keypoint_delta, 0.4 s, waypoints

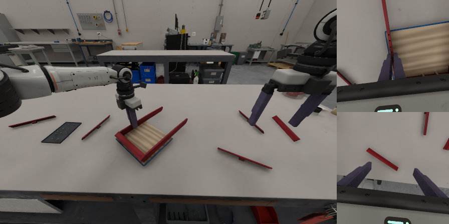R 353 244 291, 0 100 0, 100 0 -3, 128. L -176 386 434, 0 100 1, 76 0 -65, 7. Base. Camera 430, 0 57 82, 100 0 0

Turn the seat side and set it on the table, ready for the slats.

R500500500 L499509500496499504506499495 B500500500
